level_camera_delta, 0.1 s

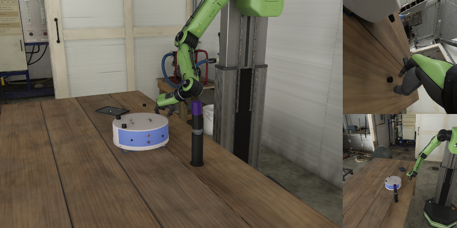R -39 472 1471, -11 81 58, -99 -16 3, 17, tips 15 25 124, 15 69 126, 6 43 74, -10 40 66. Base. Camera 508, 0 31 95, 100 1 0

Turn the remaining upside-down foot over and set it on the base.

R499504496512504496501t500500500i500500500m500500500
